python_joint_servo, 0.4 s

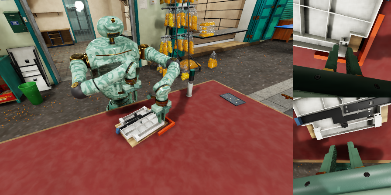R joints 92 9 -71 100 133 -139 -53, 459 12 132, 0 0 -100, 25 -97 0, 25. L joints 99 20 -90 70 117 -104 96, 622 123 51, 1 0 -100, -24 97 0, 17. Torso joints 199. Base. Camera 1128 -167 598, -77 31 -55, 40 91 -5
right.servo_j([1.607, 0.150, -1.246, 1.750, 2.322, -2.433, -0.924])
right.gripper.move(0.025)
left.servo_j([1.723, 0.357, -1.574, 1.228, 2.049, -1.815, 1.678])
left.gripper.move(0.017)
torso.move(0.199)
base.move(0.000, 0.000, 0.000)

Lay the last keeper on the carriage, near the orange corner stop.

right.servo_j([1.607, 0.149, -1.246, 1.749, 2.323, -2.433, -0.924])
left.servo_j([1.719, 0.362, -1.574, 1.231, 2.044, -1.811, 1.674])
left.gripper.move(0.000)
